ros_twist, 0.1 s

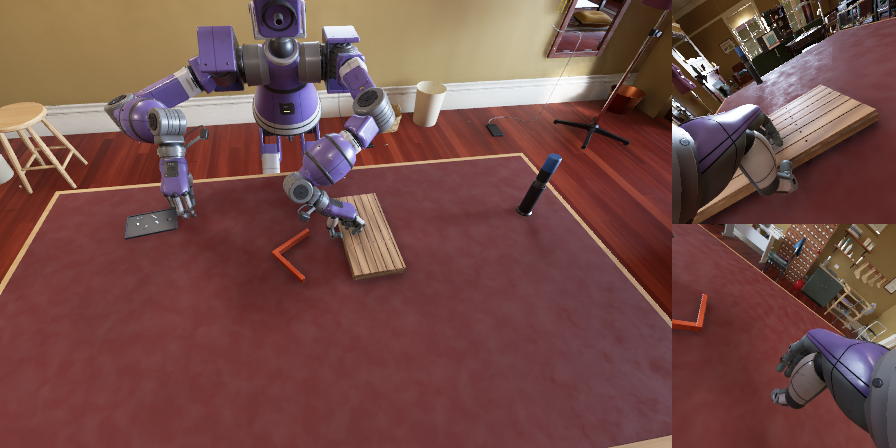R 512 -279 141, 0 0 -100, 100 0 0, 27, tips 15 26 125, 24 68 126, 7 68 126, -10 40 66. L 560 145 20, 12 16 -98, 2 -99 -16, 15, tips 18 -26 107, 17 -68 108, 6 -43 74, -10 -40 66. Base. Camera 1219 6 789, -68 11 -73, 14 99 2

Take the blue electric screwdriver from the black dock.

right_twist: {linear: {x: 0.000, y: 0.000, z: 0.000}, angular: {x: 0.00, y: 0.00, z: 0.00}}
right_gripper: {position: 0.026}
right_thumb: {thumb_x: 0.000, thumb_y: 0.000, thumb_z: 0.000}
right_index: {index_x: 0.000, index_y: 0.000, index_z: 0.000}
right_middle: {middle_x: 0.000, middle_y: 0.000, middle_z: 0.000}
right_ring: {ring_x: 0.000, ring_y: 0.000, ring_z: 0.000}
left_twist: {linear: {x: 0.000, y: 0.000, z: 0.000}, angular: {x: 0.00, y: 0.00, z: 0.00}}
left_gripper: {position: 0.014}
left_thumb: {thumb_x: 0.000, thumb_y: 0.000, thumb_z: 0.000}
left_index: {index_x: 0.000, index_y: 0.000, index_z: 0.000}
left_middle: {middle_x: 0.000, middle_y: 0.000, middle_z: 0.000}
left_ring: {ring_x: 0.000, ring_y: 0.000, ring_z: 0.000}
cmd_vel: {linear: {x: 0.000, y: 0.000}, angular: {z: 0.00}}
